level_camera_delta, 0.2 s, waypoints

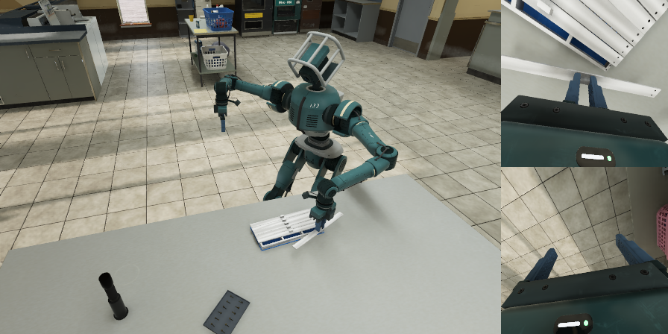R -152 738 1476, -1 100 0, 10 0 -99, 110. L 294 925 889, 0 100 0, 77 0 64, 17. Base. Camera 999, 0 57 82, 100 0 0

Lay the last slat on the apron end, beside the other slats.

R500500500 L450499497500518500484
